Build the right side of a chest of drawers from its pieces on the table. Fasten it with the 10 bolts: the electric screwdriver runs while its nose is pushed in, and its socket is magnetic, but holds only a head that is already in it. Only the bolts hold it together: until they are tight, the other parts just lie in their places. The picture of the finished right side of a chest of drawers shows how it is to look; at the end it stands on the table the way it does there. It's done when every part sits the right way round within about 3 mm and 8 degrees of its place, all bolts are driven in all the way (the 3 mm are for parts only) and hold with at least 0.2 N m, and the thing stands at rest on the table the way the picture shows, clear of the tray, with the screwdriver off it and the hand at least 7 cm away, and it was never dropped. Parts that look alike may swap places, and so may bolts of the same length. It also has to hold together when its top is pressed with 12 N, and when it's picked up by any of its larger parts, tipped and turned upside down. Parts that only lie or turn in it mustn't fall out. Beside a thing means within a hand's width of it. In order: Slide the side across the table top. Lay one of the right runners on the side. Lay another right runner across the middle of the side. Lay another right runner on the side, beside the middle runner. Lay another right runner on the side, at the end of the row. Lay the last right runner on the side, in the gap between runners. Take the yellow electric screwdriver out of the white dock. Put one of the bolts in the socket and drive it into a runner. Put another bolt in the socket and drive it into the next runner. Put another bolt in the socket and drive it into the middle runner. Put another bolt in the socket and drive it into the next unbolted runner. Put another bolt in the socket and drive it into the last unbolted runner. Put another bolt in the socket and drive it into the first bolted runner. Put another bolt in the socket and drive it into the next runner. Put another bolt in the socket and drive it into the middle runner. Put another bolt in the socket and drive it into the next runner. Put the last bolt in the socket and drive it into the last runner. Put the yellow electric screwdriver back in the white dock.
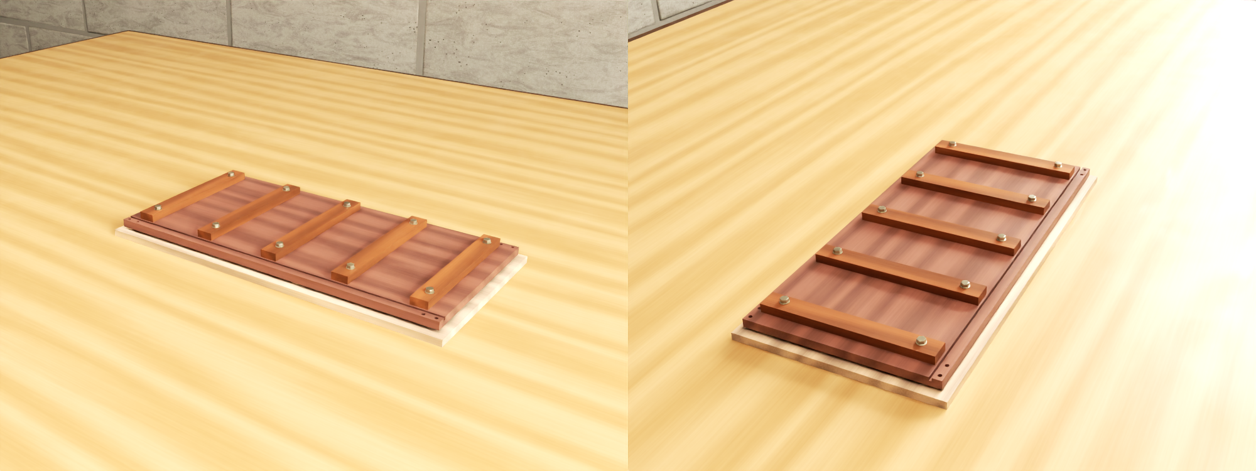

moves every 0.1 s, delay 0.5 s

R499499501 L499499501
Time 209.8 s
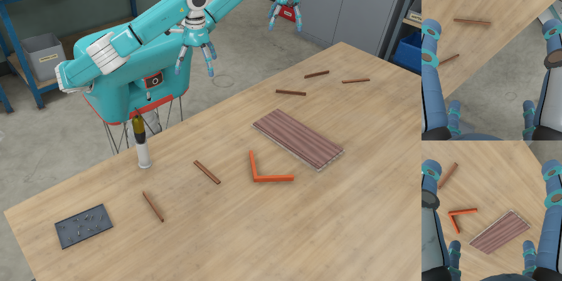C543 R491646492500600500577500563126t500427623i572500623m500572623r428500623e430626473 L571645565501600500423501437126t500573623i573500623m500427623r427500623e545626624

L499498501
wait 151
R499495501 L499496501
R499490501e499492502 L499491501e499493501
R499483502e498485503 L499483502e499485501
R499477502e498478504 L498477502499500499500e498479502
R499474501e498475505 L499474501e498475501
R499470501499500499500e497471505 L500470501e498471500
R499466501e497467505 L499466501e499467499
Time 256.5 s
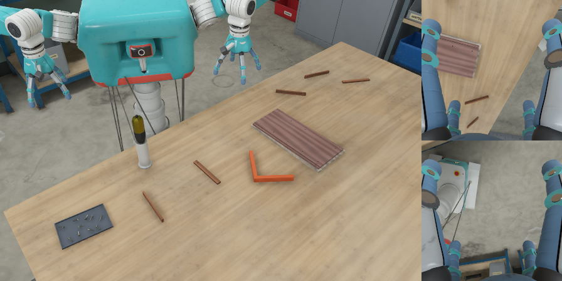C543 R377659474500600500407500538126t500427623i572500623m500572623r428500623e314611508 L524657502500600499402500481126t500573623i573500623m500427623r427500623e562602565

Le507516495
Le506516494
Le506516494
Le506515494
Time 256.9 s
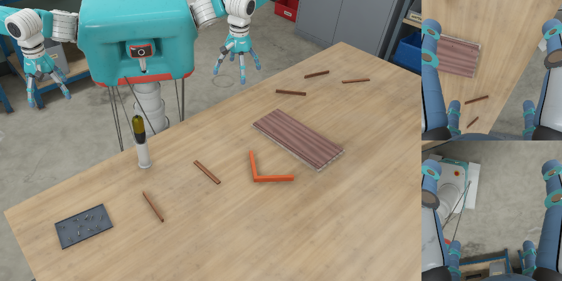C543 R377659474500600500407500538126t500427623i572500623m500572623r428500623e314611508 L524657502500600499402500481126t500573623i573500623m500427623r427500623e563603564

R500499501 Le505516493
Le505516493
Le504517492
Le503517492
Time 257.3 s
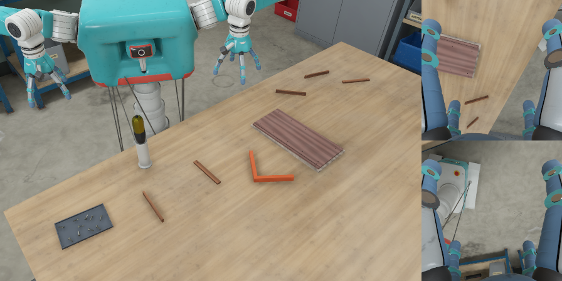C543 R377659474500600500407500538126t500427623i572500623m500572623r428500623e314611508 L524657502500600499402500481126t500573623i573500623m500427623r427500623e566610562

Le503518491
Le502516492
hold
hold
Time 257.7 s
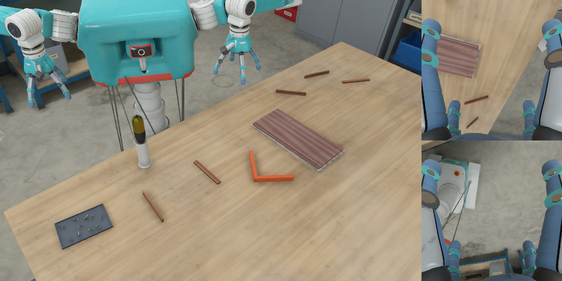C543 R377659474500600500407500538126t500427623i572500623m500572623r428500623e314611508 L524657502500600499402500481126t500573623i573500623m500427623r427500623e568617559

hold
hold
hold
hold
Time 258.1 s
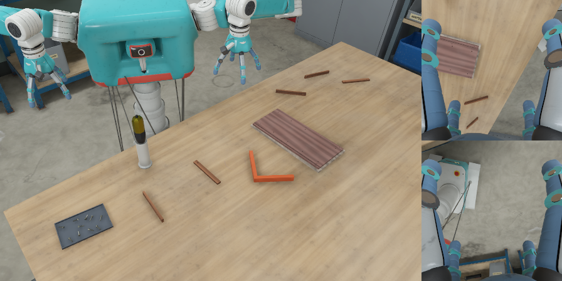C543 R377659474500600500407500538126t500427623i572500623m500572623r428500623e314611508 L524657502500600499402500481126t500573623i573500623m500427623r427500623e569624556

hold
L501499501
L504501499499498499500
L510503497497495498500
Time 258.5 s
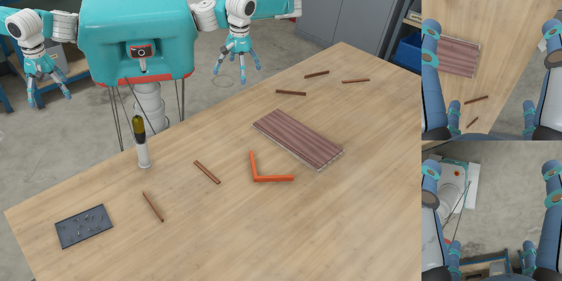C543 R377659474500600500407500538126t500427623i572500623m500572623r428500623e314611508 L524657502500600499402500481126t500573623i573500623m500427623r427500623e569625555

L518506493495491496500
L526509489493487495500
L533512485490483494500
L537514484488481494500
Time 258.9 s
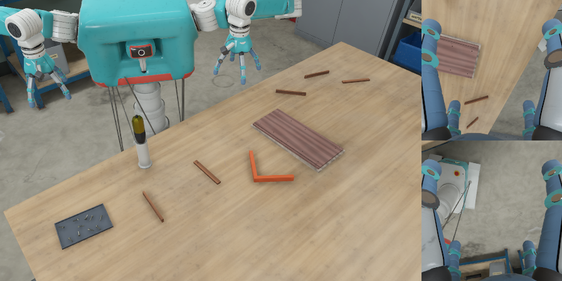C543 R377659474500600500407500538126t500427623i572500623m500572623r428500623e314611508 L524658502500600499402500480126t500573623i573500623m500427623r427500623e569625555

L538514484488481494500
L539515484487482495500
L538515483486482496500
L538515483486482496500
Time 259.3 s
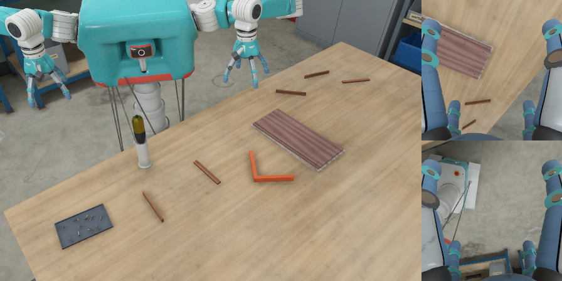C543 R377659474500600500407500538126t500427623i572500623m500572623r428500623e314611508 L533661498507599491406503465126t500573623i573500623m500427623r427500623e571626559

L539514483486482496500
L540514483485483497500
L539514484484483498500
L538515484483483499500
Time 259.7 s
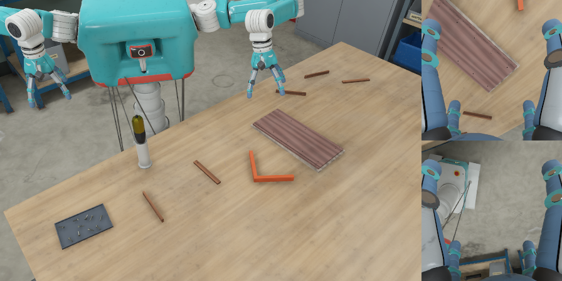C543 R377659474500600500407500538126t500427623i572500623m500572623r428500623e314611508 L550668490519595477420501440126t500573623i573500623m500427623r427500623e574628565

L538514484483484499500
L539514485483485500500
L538514485482485501500
L537515484482486501500e501509499
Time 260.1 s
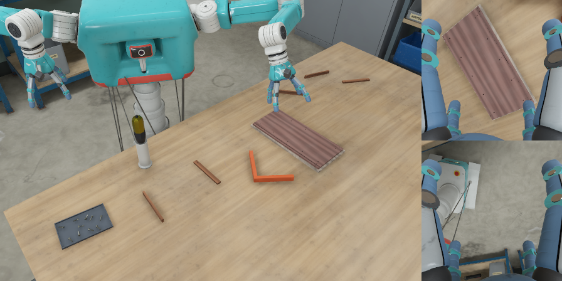C543 R377659474500600500407500538126t500427623i572500623m500572623r428500623e314611508 L567675482531588464438489422126t500573623i573500623m500427623r427500623e575631569

L533514484483488501500
L528511486486490501500
L520507491490493501500
L511503496494496500500
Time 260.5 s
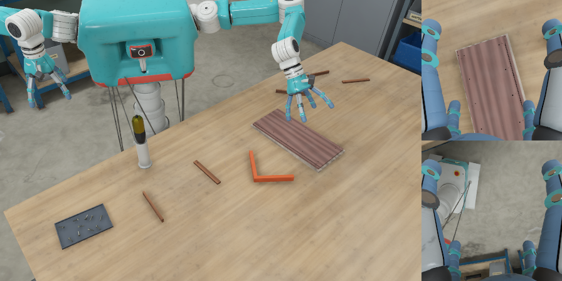C543 R377659474500600500407500538126t500427623i572500623m500572623r428500623e314611508 L584682475541577451458469415126t500573623i573500623m500427623r427500623e576635572

L505500499497498500500
hold
hold
hold
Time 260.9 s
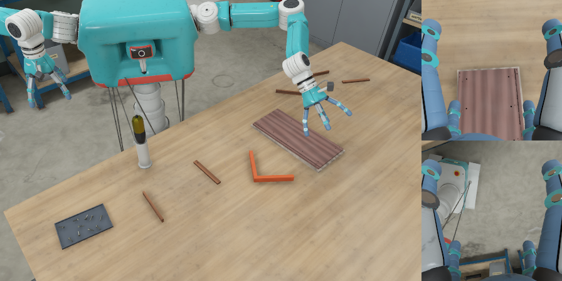C543 R377659474500600500407500538126t500427623i572500623m500572623r428500623e314612508 L598688468548567443473449418126t500573623i573500623m500427623r427500623e577640570

hold
hold
hold
hold
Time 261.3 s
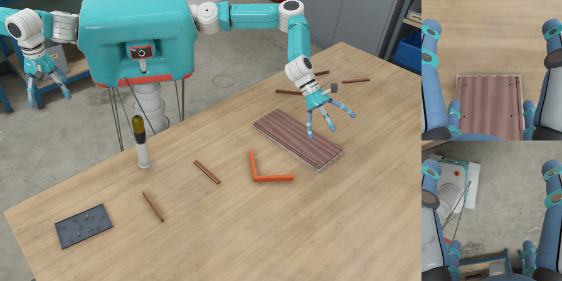C543 R377659474500600500407500538126t500427623i572500623m500572623r428500623e314612508 L600689467549564441475446420126t500573623i573500623m500427623r427500623e577641570

hold
hold
hold
hold
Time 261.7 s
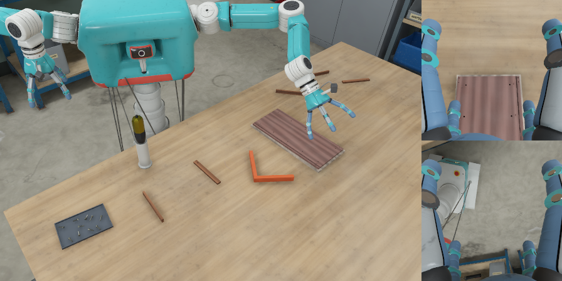C543 R377659474500600500407500538126t500427623i572500623m500572623r428500623e314612508 L600689467549564441475446420126t500573623i573500623m500427623r427500623e577641570

hold
hold
hold
hold
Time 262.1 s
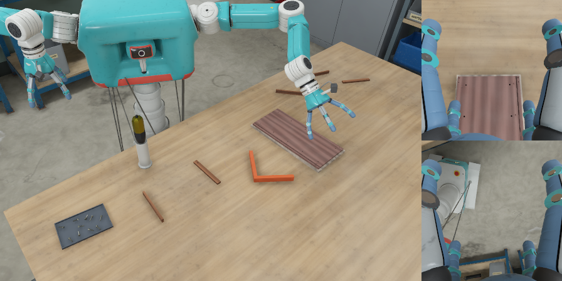C543 R377659474500600500407500538126t500427623i572500623m500572623r428500623e314612508 L600689467549564442475446420126t500573623i573500623m500427623r427500623e577641570

hold
hold
hold
hold
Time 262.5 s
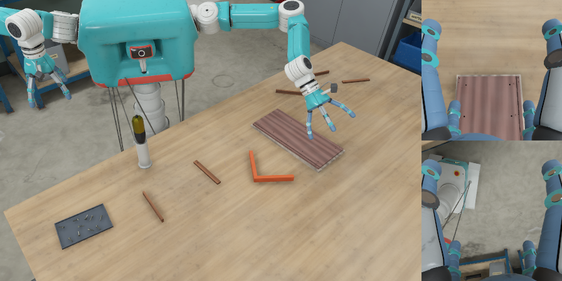C543 R377659474500600500407500538126t500427623i572500623m500572623r428500623e314612508 L600689467549564442475446420126t500573623i573500623m500427623r427500623e577641570

hold
hold
L500498500
hold
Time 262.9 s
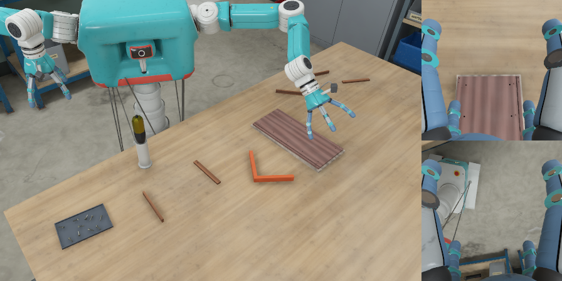C543 R377659474500600500407500538126t500427623i572500623m500572623r428500623e314612508 L600689467549564442475446420126t500573623i573500623m500427623r427500623e577641570

hold
hold
hold
hold
